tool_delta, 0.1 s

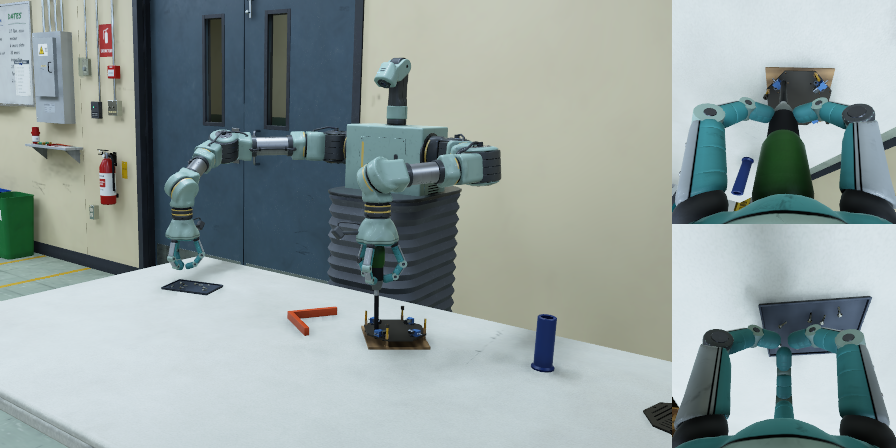R -433 489 1844, 1 100 0, 60 0 -80, 10, tips 0 -13 133, 12 7 133, -11 7 133. L 104 396 1418, 3 100 -4, -57 5 82, 23, tips 0 20 132, 18 -10 131, -17 -10 132. Base. Camera 538, 1 18 98, 100 -3 0

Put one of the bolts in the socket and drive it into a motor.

R500500500500500500499t500500500i500500500m499500500 L499500501500500500485t500485490i479513482m521513483 B500500500
